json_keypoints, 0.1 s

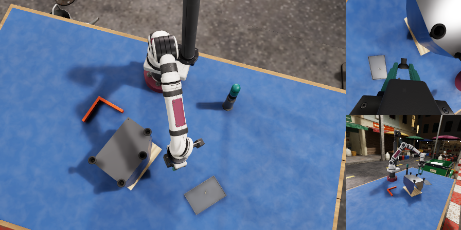R 399 169 182, 8 -9 -99, -79 -62 -1, 30. Camera 560 228 1307, -29 -10 -95, -29 96 -1
{"arm": {"points": [389.4, 179.4, 300.9, 419.0, 184.5, 182.1, 379.9, 153.8, 181.5]}}

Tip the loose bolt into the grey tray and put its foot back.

{"arm": {"points": [400.9, 144.6, 322.9, 417.1, 160.5, 203.0, 380.8, 135.5, 202.9]}}
